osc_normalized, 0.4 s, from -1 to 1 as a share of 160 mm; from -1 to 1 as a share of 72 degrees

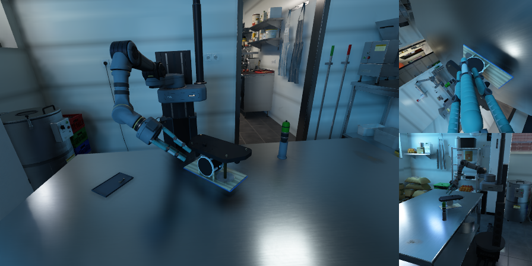R 609 66 148, 21 78 -58, 23 -62 -75, 33. Base. Camera 1293 115 512, -93 2 -37, 4 100 -5

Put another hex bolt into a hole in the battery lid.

[-0.128, -0.543, -0.146, -0.263, -0.090, 0.242, 0.13, 0.000, 0.000, 0.000]
